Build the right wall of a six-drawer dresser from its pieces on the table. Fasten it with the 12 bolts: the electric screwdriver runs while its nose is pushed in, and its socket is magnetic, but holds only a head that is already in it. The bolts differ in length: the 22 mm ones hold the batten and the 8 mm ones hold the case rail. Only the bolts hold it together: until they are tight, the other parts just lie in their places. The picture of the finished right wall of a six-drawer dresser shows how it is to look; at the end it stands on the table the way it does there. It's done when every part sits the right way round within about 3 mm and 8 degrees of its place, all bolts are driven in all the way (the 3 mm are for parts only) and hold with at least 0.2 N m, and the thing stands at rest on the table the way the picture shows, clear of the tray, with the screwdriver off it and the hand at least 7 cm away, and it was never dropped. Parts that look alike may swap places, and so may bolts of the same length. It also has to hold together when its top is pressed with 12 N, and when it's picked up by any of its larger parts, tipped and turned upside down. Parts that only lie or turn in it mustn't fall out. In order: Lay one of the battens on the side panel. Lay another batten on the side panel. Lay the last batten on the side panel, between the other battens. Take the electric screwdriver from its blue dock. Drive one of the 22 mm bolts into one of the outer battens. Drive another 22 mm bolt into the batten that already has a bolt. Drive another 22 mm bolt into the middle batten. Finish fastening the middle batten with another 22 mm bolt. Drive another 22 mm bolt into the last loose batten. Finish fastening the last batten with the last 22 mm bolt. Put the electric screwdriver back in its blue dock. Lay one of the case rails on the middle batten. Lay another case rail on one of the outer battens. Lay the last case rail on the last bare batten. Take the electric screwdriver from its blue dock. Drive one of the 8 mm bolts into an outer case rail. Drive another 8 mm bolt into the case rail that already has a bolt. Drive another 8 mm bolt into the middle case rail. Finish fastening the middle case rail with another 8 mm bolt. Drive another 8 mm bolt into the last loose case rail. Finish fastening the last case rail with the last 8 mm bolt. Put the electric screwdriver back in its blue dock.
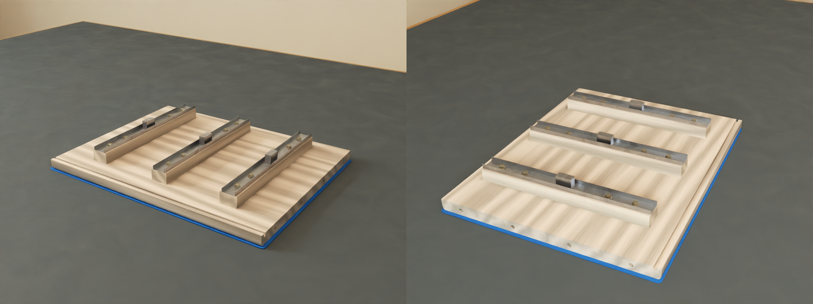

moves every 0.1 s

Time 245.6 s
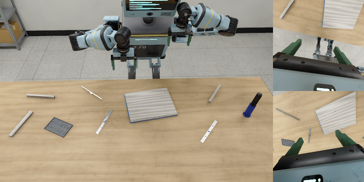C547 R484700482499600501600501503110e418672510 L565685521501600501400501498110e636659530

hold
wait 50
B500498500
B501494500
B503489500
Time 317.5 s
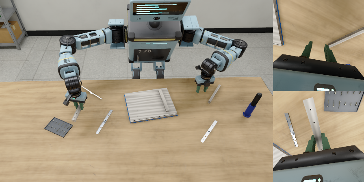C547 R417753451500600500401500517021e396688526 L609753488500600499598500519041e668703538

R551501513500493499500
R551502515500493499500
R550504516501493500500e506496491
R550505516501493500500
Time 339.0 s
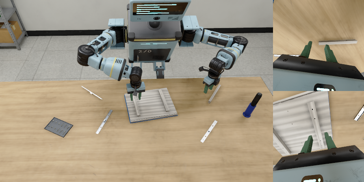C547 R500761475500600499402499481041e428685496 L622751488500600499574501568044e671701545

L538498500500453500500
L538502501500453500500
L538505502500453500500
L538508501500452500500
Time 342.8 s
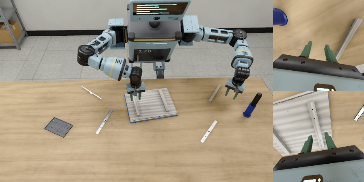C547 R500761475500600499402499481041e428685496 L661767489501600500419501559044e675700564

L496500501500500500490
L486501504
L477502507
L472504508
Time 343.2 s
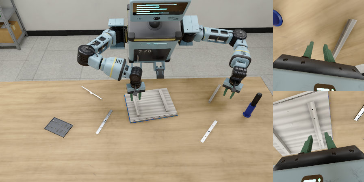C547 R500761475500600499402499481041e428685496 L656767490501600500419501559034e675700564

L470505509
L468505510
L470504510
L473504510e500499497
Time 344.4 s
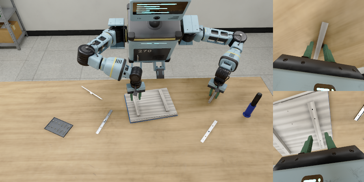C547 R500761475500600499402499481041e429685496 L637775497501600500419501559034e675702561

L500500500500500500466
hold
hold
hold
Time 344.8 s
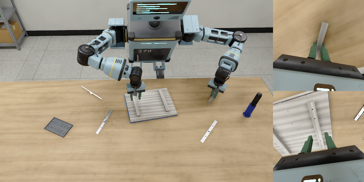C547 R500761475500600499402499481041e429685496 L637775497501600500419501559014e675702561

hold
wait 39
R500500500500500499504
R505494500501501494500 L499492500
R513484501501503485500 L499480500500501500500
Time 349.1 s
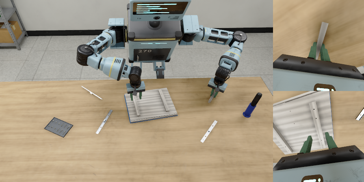C547 R502759475506600500402506483045e427685496 L636773497501600500419501559014e675702562

R520474503501505476500 L489473499499508502500
R526468505502505470500e471507518 L473472496498518505500
R527465505503506468500 L458478495497527508500
R526464504504506467500 L448485494496533510500
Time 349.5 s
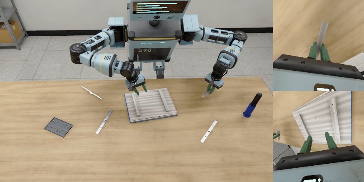C547 R513745477547588500412547492045e416688503 L624762495492600497441497581014e675701559

R525472504505505471500 L443491495495536511500e495506474
R527483503504503477500e492517505 L442492495494537511500
R524496503502502486500 L442490494492538511500
R518504501500501494500 L443490495490537511500
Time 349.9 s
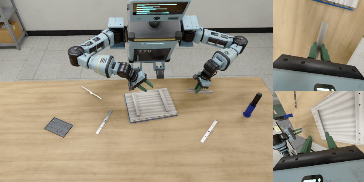C547 R523739479570571501429570498045e412695506 L599759493474597497493501600014e671702547

R510510501501500498500 L444493496489536511500
R504504500 L444491496487535511500
L443492496485534511500
L444492496484533511500
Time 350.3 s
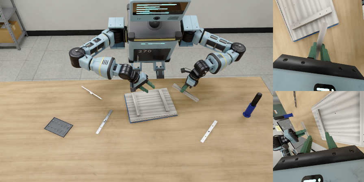C547 R525741479571570502430571498045e413696505 L575755491457590496541523588014e665707534

L446491496483533511500
L445490495481533511500
L445490495479530511500
L445490495478530511500
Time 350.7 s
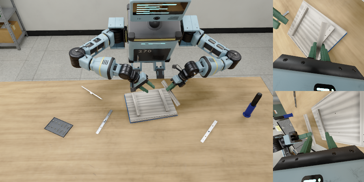C547 R525741479571570502430571498045e413696505 L551751489441581496569553549014e655713522

L449490494478528510500e474510474
L455491494480524509500
L464492495483519507500
L475494496488513505500
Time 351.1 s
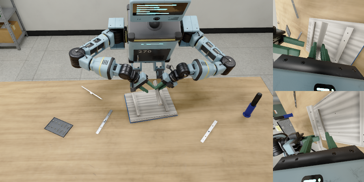C547 R525741479571570502430571498045e413697505 L533748487431572497572569508014e645717512

L485496498493508504500
L494499499
hold
hold
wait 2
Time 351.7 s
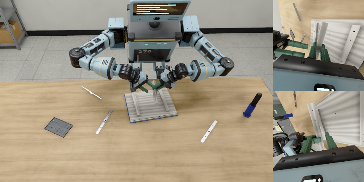C547 R525741479571570502430571498045e413697505 L531747487429570497570571502014e642718510

hold
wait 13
R502502500500500500491
R508507501
R512511502
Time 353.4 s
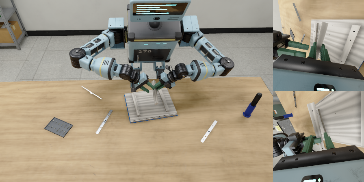C547 R527742479571570502430571498036e414697504 L530747487429570497570571502014e642718510

R512512502
R511511501
R510509500
R509506500
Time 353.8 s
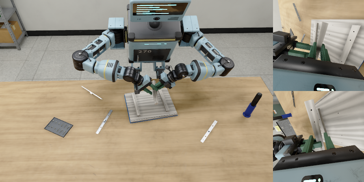C547 R532747479571570502430571498036e419699501 L530747487429570497570571502014e642718510

R505503500
hold
hold
R500500500499500500464
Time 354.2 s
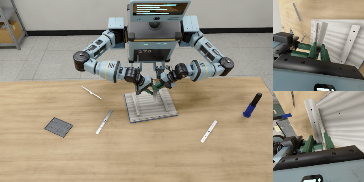C547 R533748479571570502430571498036e420699500 L530747487429570497570571502014e642718510

R500500500
R500500500500500500500
hold
hold
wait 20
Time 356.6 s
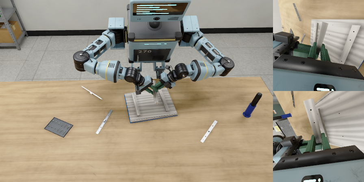C547 R533748479571571501429571498021e420699500 L531747487429570497570571502014e642718510

L499500500500500500518
hold
hold
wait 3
L502498500
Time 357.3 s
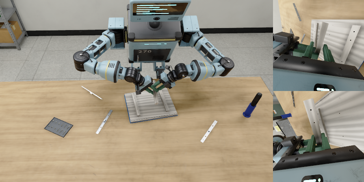C547 R533748479571570502430571498021e420699500 L530747487429570497570571502032e642718510

L510490500
L520483501500500499500
L532480501500500496500
R498498501 L541483501500501492500e523477516
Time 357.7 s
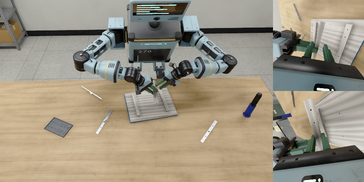C547 R533748479571570502430571498021e420699500 L539741487430572497572570502032e648714514

R491491501500500501500 L549492501500500487500
R486489501499500504500 L553500501501500483500
R490503502498497515500e511479493 L556503501501500481500
R498520501497495527500 L558503499501500480500
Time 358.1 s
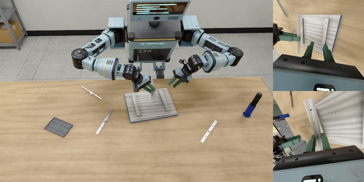C547 R528746480564577501423564495021e419694500 L561739487448586497586552502032e657705522

R504528500496495533500 L559504499501500481500
R505530500495494534500 L558504500501500481500e513486517
R504529501496493534500 L557504500501500480500
R503527501497494531500 L556503500501500480500
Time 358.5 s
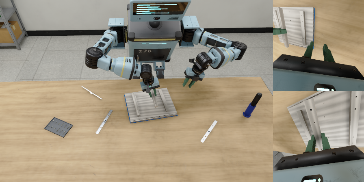C547 R530759480520598500403520485021e444685489 L585740487474597498597526502032e663700529

R503523501498496520500 L552502500501500482500
R502517501499498509500 L544501500501500485500
R500510501500500503500 L534501500501500488500
R500503500500500501500 L524500500500500491500
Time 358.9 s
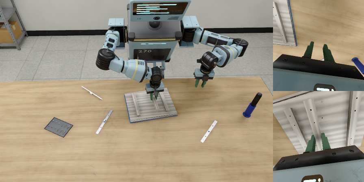C547 R530766480500600499402500481021e457686487 L604741487495600499600505503032e666698535

L512500499
hold
L501500500
hold
L500500500
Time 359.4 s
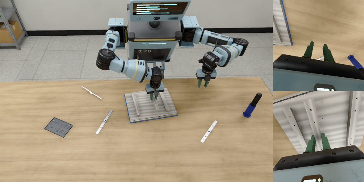C547 R530766480500600499402500481021e458686487 L608741487499600499600501502032e667698536

hold
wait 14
R494505499e496499501
R487511498
R486513497
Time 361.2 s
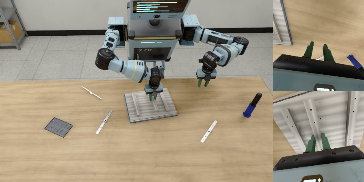C547 R528768480500600499402500481021e456685487 L608740487499600498600501503032e667696536

R488513499
R493507498
R497506499
R499505499
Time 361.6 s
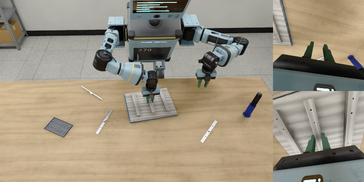C547 R524772479500600499402500481021e453688487 L608741487499600499600501502032e667696536

R500505500
R500504500
hold
hold
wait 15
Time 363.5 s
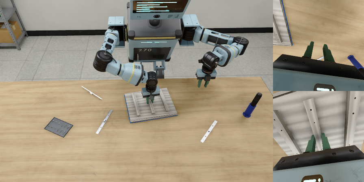C547 R524774479500600499402500481021e453689487 L608741487499600499600501502032e667696536

R500500500500500500520
hold
hold
hold
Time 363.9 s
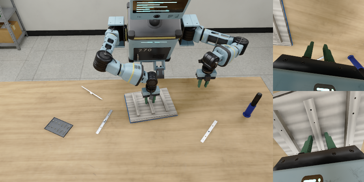C547 R524774479500600499402500481041e453689487 L608741487499600499600501502032e667696536

R500495500
R500487500
R500479500
R501475500
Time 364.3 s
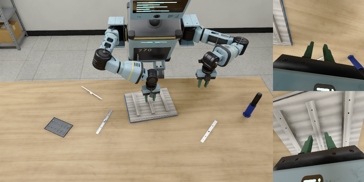C547 R524767479500600499402500481041e452686488 L608741487499600499600501502032e667696536

R501477500
R500482500
R499488500
hold
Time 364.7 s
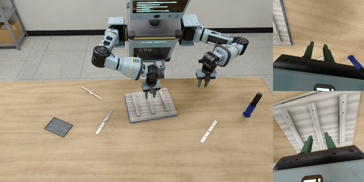C547 R524760479500600499402500481041e451682488 L608741487499600499600501502032e667696536

hold
hold
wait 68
L503497499500497500522
L509490496500489500500
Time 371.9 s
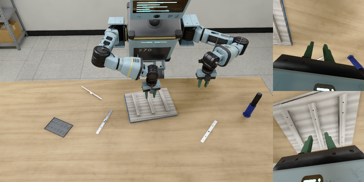C547 R524761479500600499402500481041e451682488 L608740487499600499600501504036e667696536

L517481493500480500500
L523472490500472500500
L527465488500466500500
L529464487501462500500
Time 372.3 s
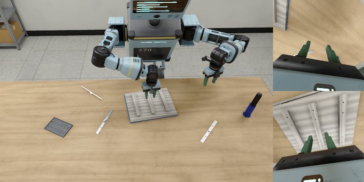C547 R524761479500600499402500481041e451682488 L617729483500600499591501542054e668693538

L532465487501460500500
L536469487500458500500e502488505
L540473487500456500500
L542475486500454500500
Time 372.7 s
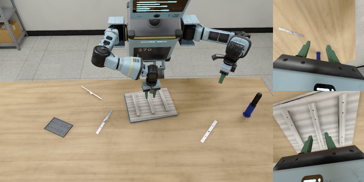C547 R524760479500600499402500481041e451681488 L632715478500600499549501587054e668688540

L540479484500453500500
L538483484500453499500e498491497
L538488485500453499500e498487498
Re499501500 L538494485500453499500
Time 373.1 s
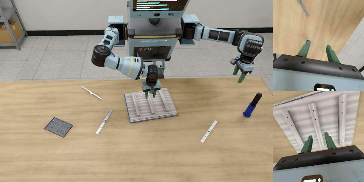C547 R524760479500600499402500481041e452680489 L649707471500600500480500598054e668684539

L538501484500453500500e496496494
L538506482500452500500
L539509482499452499500
L540519484500453499500
